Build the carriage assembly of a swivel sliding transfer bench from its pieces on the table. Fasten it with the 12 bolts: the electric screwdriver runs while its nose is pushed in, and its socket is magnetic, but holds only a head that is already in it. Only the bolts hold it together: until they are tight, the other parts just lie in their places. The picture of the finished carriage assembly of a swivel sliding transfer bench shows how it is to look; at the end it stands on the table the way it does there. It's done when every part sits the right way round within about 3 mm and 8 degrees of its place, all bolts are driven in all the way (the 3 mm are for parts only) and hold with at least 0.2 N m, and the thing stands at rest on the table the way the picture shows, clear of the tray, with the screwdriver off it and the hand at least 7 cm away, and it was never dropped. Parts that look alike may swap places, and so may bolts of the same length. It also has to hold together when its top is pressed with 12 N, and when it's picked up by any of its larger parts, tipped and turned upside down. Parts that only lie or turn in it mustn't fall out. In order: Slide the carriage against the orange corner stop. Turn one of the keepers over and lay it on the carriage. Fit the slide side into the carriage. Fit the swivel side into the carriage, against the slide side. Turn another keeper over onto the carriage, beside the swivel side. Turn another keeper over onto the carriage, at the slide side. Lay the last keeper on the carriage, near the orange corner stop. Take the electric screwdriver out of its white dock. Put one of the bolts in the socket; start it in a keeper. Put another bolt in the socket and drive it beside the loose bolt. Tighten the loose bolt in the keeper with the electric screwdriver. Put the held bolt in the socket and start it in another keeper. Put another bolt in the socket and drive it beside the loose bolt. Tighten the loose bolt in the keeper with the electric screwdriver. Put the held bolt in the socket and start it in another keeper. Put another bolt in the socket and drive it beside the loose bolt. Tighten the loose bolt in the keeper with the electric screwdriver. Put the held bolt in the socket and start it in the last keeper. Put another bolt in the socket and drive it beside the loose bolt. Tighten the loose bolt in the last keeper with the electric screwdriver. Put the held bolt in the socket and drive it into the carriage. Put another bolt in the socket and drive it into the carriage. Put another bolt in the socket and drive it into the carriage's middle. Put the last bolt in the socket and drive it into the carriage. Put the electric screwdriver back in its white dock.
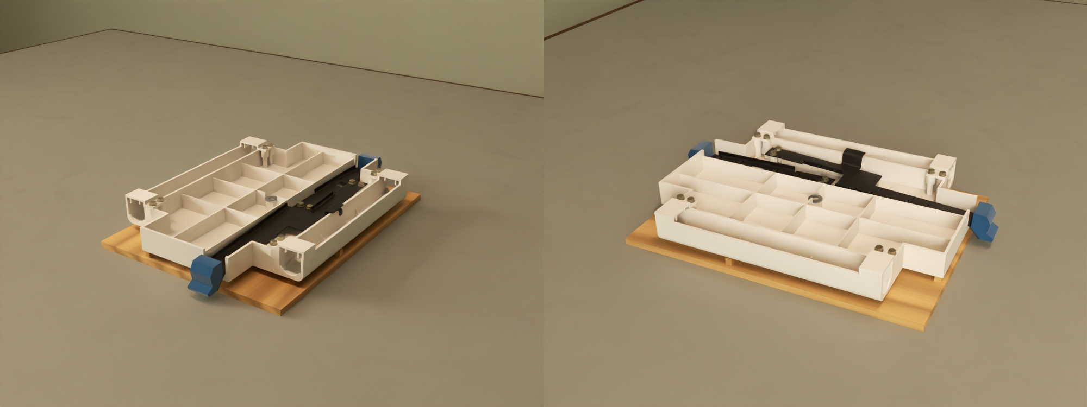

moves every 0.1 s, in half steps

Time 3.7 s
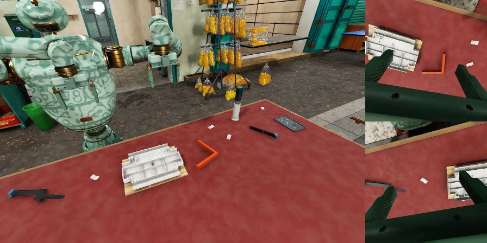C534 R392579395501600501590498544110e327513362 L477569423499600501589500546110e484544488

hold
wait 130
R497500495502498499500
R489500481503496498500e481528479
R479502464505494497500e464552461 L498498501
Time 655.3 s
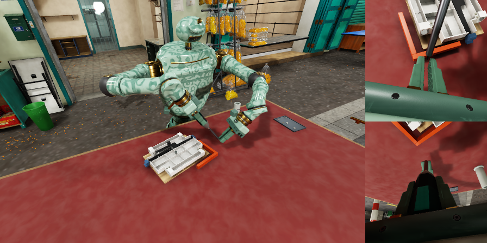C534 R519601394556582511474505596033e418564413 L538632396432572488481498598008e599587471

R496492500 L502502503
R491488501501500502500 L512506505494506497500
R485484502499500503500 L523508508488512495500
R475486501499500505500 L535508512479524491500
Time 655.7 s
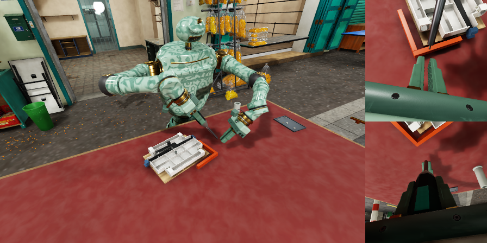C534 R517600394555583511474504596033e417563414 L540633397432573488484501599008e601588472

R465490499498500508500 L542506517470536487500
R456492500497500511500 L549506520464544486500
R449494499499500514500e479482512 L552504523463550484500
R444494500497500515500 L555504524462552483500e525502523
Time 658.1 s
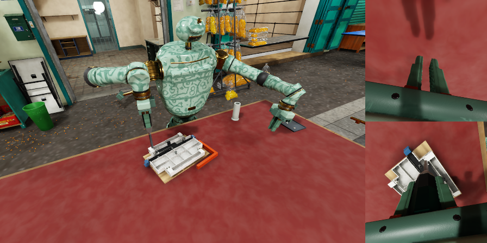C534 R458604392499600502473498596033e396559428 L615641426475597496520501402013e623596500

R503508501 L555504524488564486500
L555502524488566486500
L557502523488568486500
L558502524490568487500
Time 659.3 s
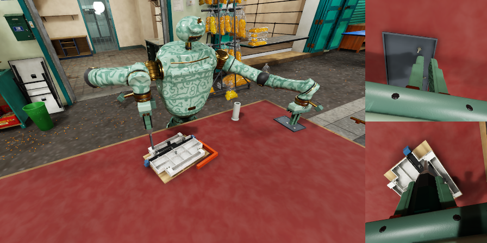C534 R459605392499600502473498596033e396559428 L651644441498600499403497474011e626599508

L521500509500526496500
L510498506501514497500
hold
hold
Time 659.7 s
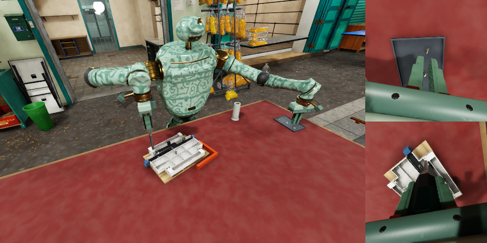C534 R459605392499600502473498596033e396559428 L654644442500600499401500487011e626598508

hold
hold
hold
hold
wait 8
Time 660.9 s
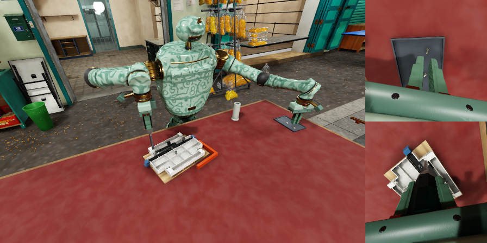C534 R459605392499600502473498596033e396559428 L654644442500600499401500487011e626598508

hold
hold
hold
hold
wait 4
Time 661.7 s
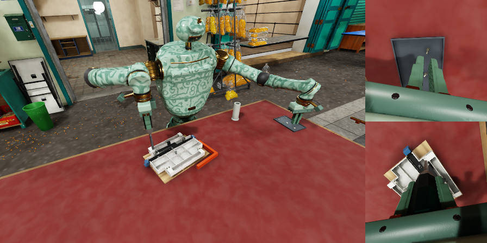C534 R459605392499600502473498596033e396559428 L654644442500600499401500487011e626598508

hold
hold
hold
hold
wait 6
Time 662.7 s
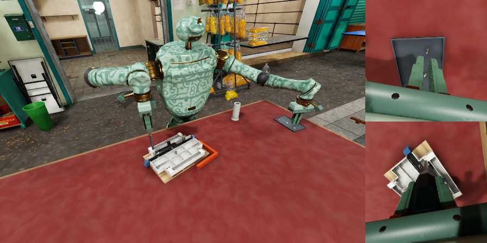C534 R459605392499600502473498596033e396559428 L654644442500600499401500487011e626598508

hold
hold
hold
hold
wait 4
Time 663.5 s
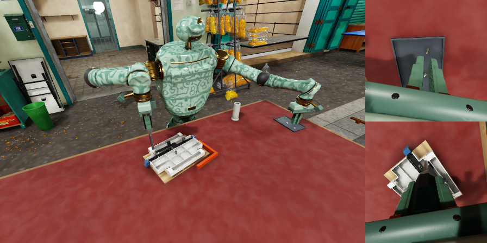C534 R459605392499600502473498596033e396559428 L654644442500600499401500487011e626598508

hold
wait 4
R499498503 L500502500
L500508500
R499500503 L500514500497500499500
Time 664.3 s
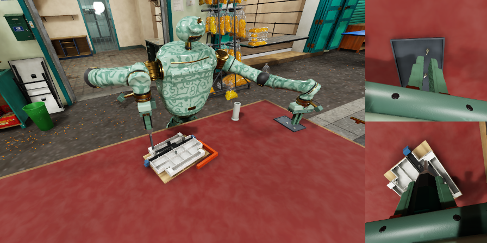C534 R459605392499600502473498596033e396559428 L654645442500600499401500487011e626599508

R499502503 L503520501497502499500
R499502503 L501520502
R499500503 L498514501
R499500503 L498508501
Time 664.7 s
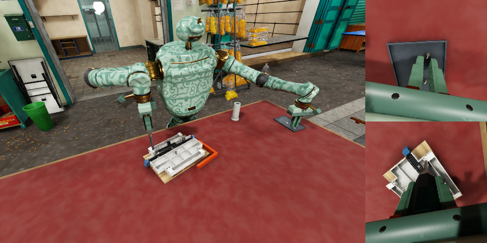C534 R459606393499600502473498596033e396560428 L654649442500600498401500488011e625601508

R499500503 L499504503
L501502502
R501502502
hold
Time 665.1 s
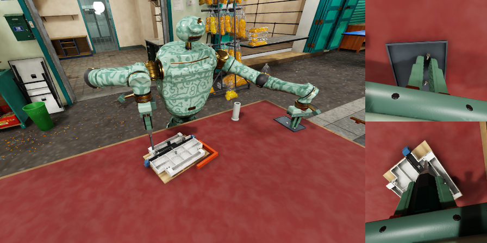C534 R459606393499600501473498596033e396560428 L654650442500600498401500488011e625601508

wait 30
R499500503
R501498502
R501498502
R501496502
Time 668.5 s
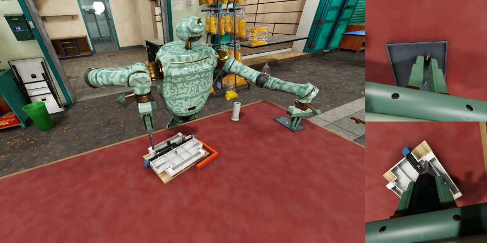C534 R459606393499600502473498596033e396559428 L654650442500600498401500488011e625601508

R499498503
hold
R498500501
hold
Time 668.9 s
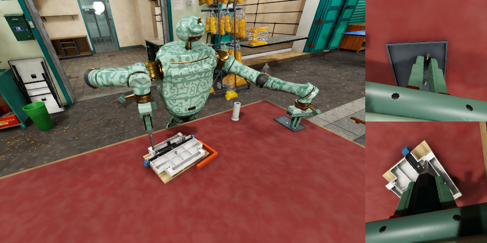C534 R459607393499600502473498596033e396560428 L654650442500600498401500488011e625601508

hold
R501498502
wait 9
R498498501 L498500501
R500500500 L499500498
R500500500 L499502498
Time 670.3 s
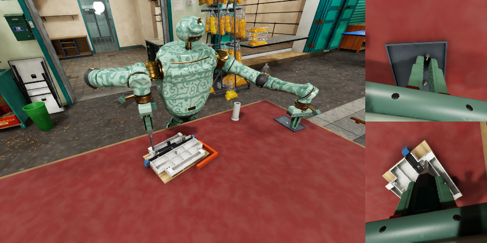C534 R459607393499600502473498596033e396560428 L654650442500600498401500488011e625601508

L500502500
R499498503
L500500500500500500503
hold
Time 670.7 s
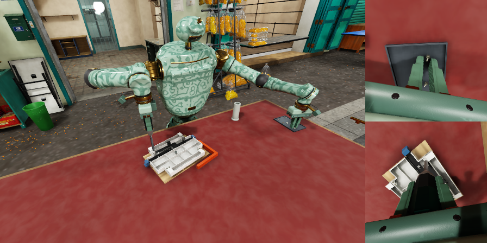C534 R459607393499600501473499596033e396560428 L654650442500600498401500488014e625601508

R498498501 L500500500500500500493
L499500503
R500498500 L499500503500500500495
R502498499
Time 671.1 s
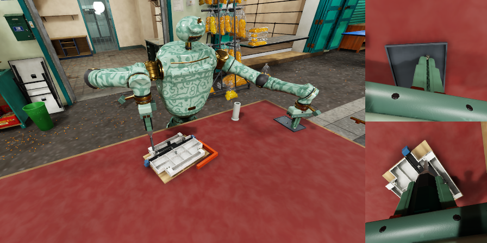C534 R459608393499600502473498596033e396560428 L654651442500600498401500488002e625601508

R503498501
hold
R502498503
R500498504
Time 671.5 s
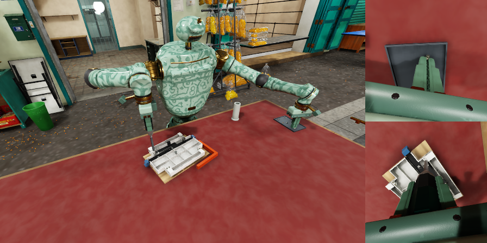C534 R459608393499600502473498596033e396560428 L654651442500600498401500488002e625601508

R499498505
hold
R497498502
R496498500
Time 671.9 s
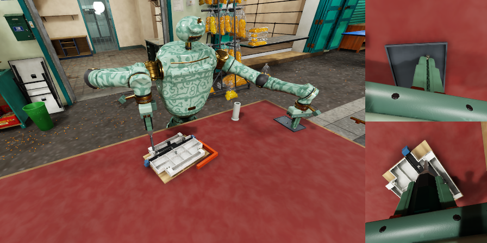C534 R459608393499600501473499596033e395560428 L654651442500600498401500488002e625601508

R497498499
hold
R500498500
hold
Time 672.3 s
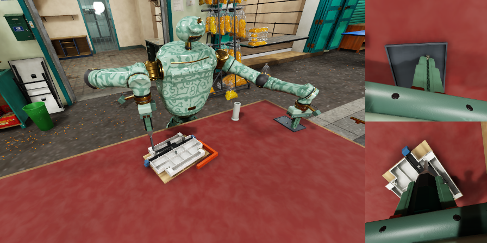C534 R459608393500600502473498596033e395560428 L654651442500600498401500488002e625601508

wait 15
R498500501
R498504501 L498498501
R499506503 L498494501
R499506503 L499478498
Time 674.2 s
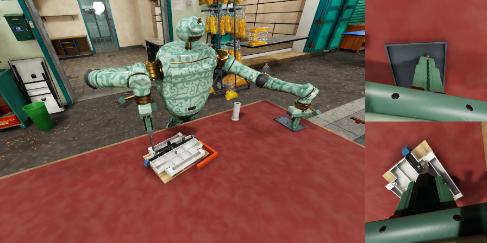C534 R459608393499600501473499596033e395560428 L654650442500600498401500488002e625601508

R499506503 L497462495500498500500
L482462492499484503500
L465470488500468504500
L444480484501452509500
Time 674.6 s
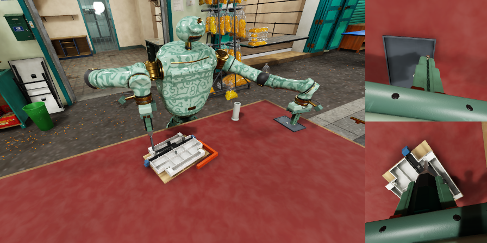C534 R459608393499600501473499596033e395561428 L648642439498600498405497470002e626599507

L429484481502438511500
L425488481503432512500
L420490481504430514500
L421492479506430515500
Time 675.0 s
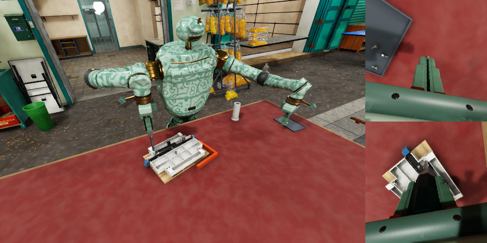C534 R459608393499600501473499596033e395561428 L632640435490599497433491427002e626598507

L421492474508430514500
L421492474509430516500
L422492476509432516500
L420490477511432515500
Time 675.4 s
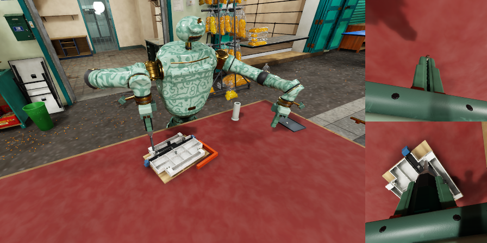C534 R459608393499600501473499596033e395561428 L615639429481598496480492402002e625596504

L420488477512432514500
L420488477515432514500
L422488476518432515500
L422490476519434517500
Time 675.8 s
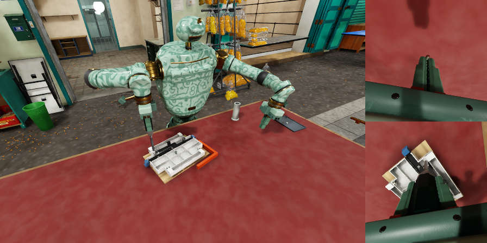C534 R459608393499600501473499596033e395561428 L597636424472596496532505405002e623594498

L423492475518434515500
L423492478521434516500
L424490479521434516500
L423490478523434517500
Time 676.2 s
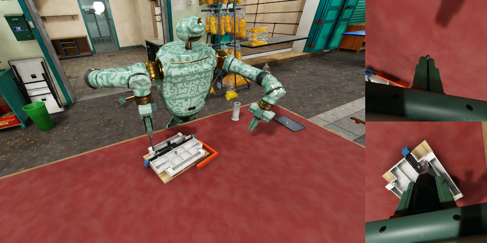C534 R459608393499600501473499596033e395561428 L580635419463593494572524435002e620592493

L423488478525436516500
L422490476526438517500
L419490475526438517500
L422490476528438516500
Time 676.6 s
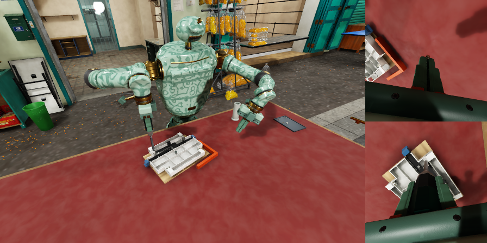C534 R459608393499600501473499596033e395561428 L562633413454589493588544482002e615591485

L423490475531438517500
L422490473532438519500
L423490475531440517500
L424490472533442518500
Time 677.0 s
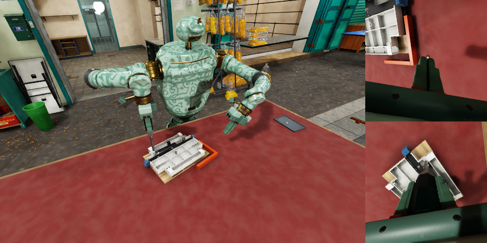C534 R459608393499600501473499596033e395561428 L545631408446584492578553534002e608589478

L424490472536442518500
L422488473538442517500
L423486475538444517500
L424488477538444517500
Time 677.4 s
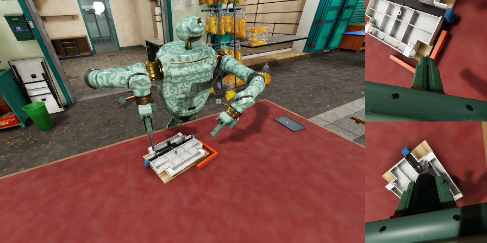C534 R459608393500600501473499596033e395561428 L527628402438578491546545577002e598586470

L423490478539444519500
L420490477541446520500
L420490477541446520500
L423492478542448517500
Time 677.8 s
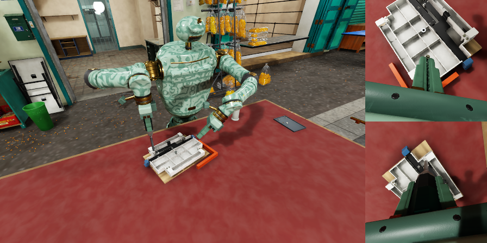C534 R459608393500600501473499596033e395561428 L509626396432572488504519598002e587585464

L429496481539454517500
L443512485529466514500
L460532486517478509500
L473548493509490504500
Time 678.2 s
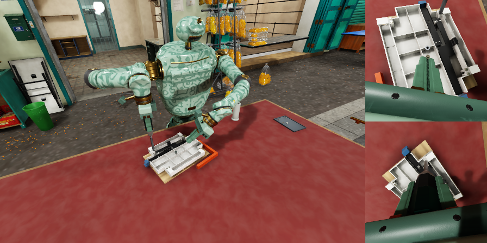C534 R459608393500600501473499596033e395561428 L498631393428568487481499598002e577586461

L482554497
L487550498
L491538501
L497526502
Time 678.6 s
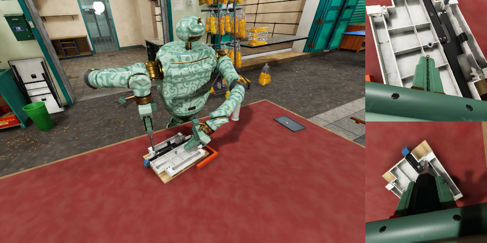C534 R459608393500600501473499596033e395561428 L495641393428568487481498598002e571592462

L498516501
L498510501
L499508503
L501508502500500500500
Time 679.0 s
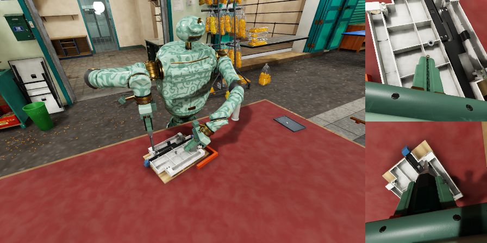C534 R459608393499600501473499596033e395561428 L495642393428568487480498598002e571594462

hold
hold
hold
hold
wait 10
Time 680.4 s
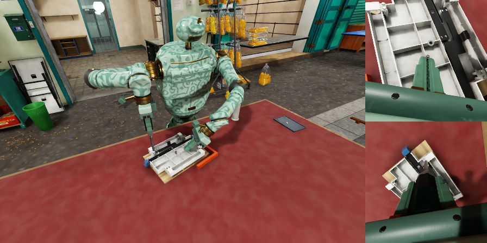C534 R459608393500600501473499596033e395561428 L495642393428568487480498598002e571594462

hold
hold
hold
hold
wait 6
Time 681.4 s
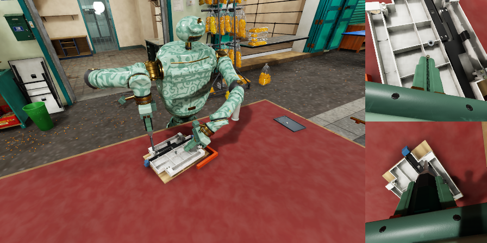C534 R459608393500600501473499596033e395561428 L495642393428568487480498598002e571594462

hold
hold
hold
hold
